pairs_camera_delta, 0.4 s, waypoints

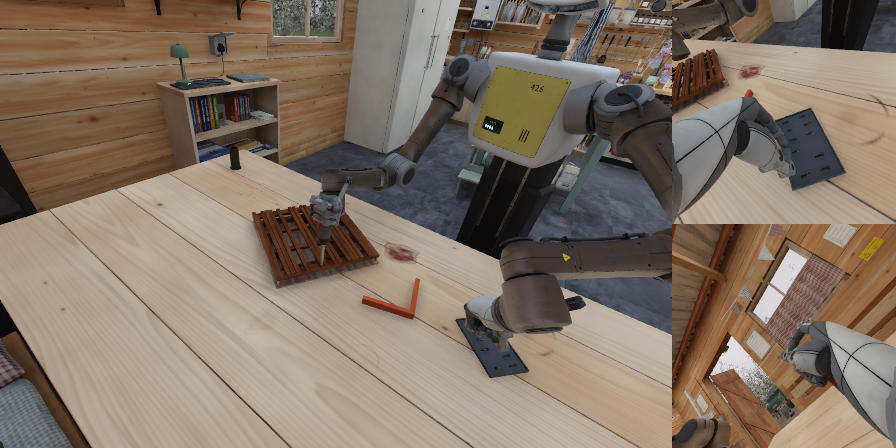R 26 -18 686, 56 34 -75, -77 -12 -63, 0, tips 25 82 121, 25 86 104, 6 48 80, -12 40 74. L 335 247 654, 23 85 47, 28 41 -87, 0, tips 18 -41 122, 19 -61 124, 7 -47 80, -11 -44 71. Base. Camera 605, 9 -82 -57

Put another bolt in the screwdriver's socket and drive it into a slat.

R: position x=-1 y=+4 z=+3 rotation rx=-0.3 ry=+0.5 rz=-0.6 grip=+1 thumb thumb_x=+3 thumb_y=+15 thumb_z=-12 index index_x=+0 index_y=-6 index_z=+0 middle middle_x=+0 middle_y=+0 middle_z=-4 ring ring_x=-1 ring_y=+1 ring_z=-5 | L: position x=+31 y=+31 z=+14 rotation rx=-1.6 ry=+9.0 rz=+3.4 grip=+1 thumb thumb_x=+0 thumb_y=+0 thumb_z=+0 index index_x=+0 index_y=+1 index_z=+0 middle middle_x=+0 middle_y=+0 middle_z=+0 ring ring_x=+0 ring_y=+0 ring_z=-1 | base forward=+0 left=+0 turn_left=+0.0
